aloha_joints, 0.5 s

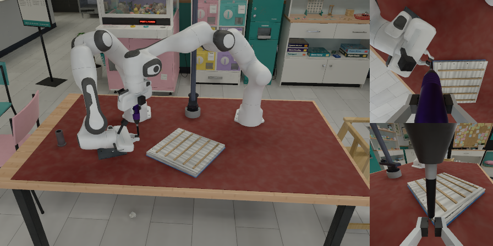R joints -42 38 29 127 41 82 26, 454 -271 109, -41 90 -16, 91 42 0, 9. L joints 73 39 -22 74 17 70 -73, 452 -259 274, -3 -3 -100, -85 53 1, 35. Camera 1731 66 973, -86 -6 -51, -7 100 0
[1.272, 0.672, -0.392, 1.288, 0.297, 1.228, -1.270, 0.44, -0.726, 0.660, 0.514, 2.213, 0.710, 1.439, 0.455, 0.11]

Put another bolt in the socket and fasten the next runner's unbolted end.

[1.272, 0.654, -0.394, 1.318, 0.294, 1.215, -1.278, 0.32, -0.735, 0.665, 0.503, 2.181, 0.684, 1.463, 0.442, 0.12]
